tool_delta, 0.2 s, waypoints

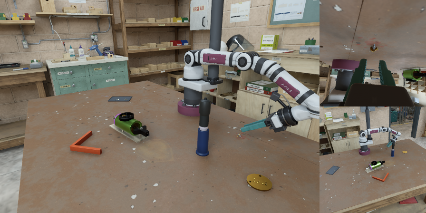R 334 360 692, -61 55 58, -69 0 -72, 23. Camera 408, -1 35 94, 100 3 0

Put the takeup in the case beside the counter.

R506501513500500500500
